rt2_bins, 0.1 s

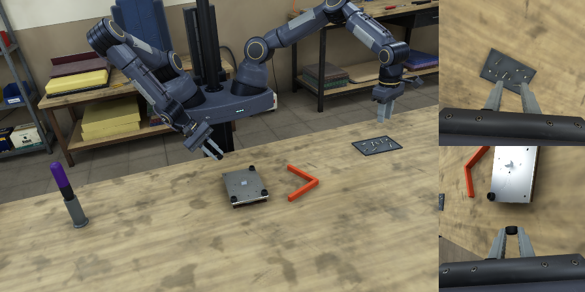R 400 -95 72, 31 57 -76, 17 -82 -55, 19. L 504 497 133, 0 0 -100, 34 -94 0, 30. Base. Camera 1398 -246 688, -85 14 -50, 23 97 -12

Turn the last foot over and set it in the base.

0 130 128 128 132 139 121 254 128 128 128 128 128 128 185 128 128 128
